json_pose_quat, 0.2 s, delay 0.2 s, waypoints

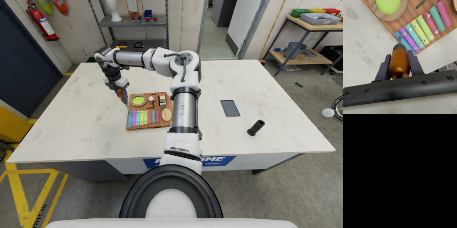R 758 271 192, 0 -1 -100, -34 -94 1, 34. Base. Head 0 52. Camera 245 0 683, 62 0 -79, 0 -100 0
{"arm": {"position": [0.758, 0.271, 0.192], "rotation": [0.003, 0.985, -0.171, 0.002], "gripper": 0.034}, "base": [0.000, 0.000, 0.000], "head": [-0.001, 0.907]}

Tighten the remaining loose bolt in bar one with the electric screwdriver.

{"arm": {"position": [0.758, 0.271, 0.188], "rotation": [0.002, 0.985, -0.174, 0.001], "gripper": 0.000}, "base": [0.000, -0.001, 0.000], "head": [-0.017, 0.907]}
